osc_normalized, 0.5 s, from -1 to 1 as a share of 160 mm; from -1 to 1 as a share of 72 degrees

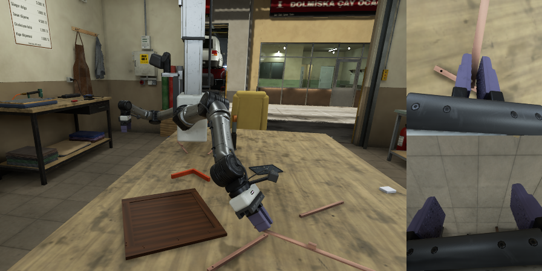R 491 -197 841, 0 0 -100, 0 100 0, 94. L -221 922 846, -58 36 -73, 53 85 0, 12. Base. Camera -39 1477 1235, -2 -97 -25, -100 1 2

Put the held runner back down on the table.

[0.000, 0.000, 0.000, 0.000, 0.000, 0.000, -1.00, -0.029, -0.388, -0.080, 0.002, 0.000, 0.288, 0.81, 0.000, 0.000, 0.000]
